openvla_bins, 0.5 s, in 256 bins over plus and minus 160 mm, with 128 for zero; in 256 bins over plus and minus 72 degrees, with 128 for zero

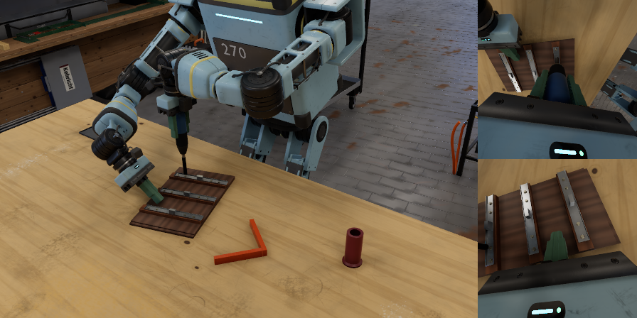R -231 113 1448, 67 74 8, -41 46 -79, 0. L -172 -82 1482, 4 87 50, 63 -41 66, 35. Base. Camera 836, -3 -87 -50

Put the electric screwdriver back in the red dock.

128 128 128 128 128 128 0 128 128 128 128 128 128 1 128 128 128
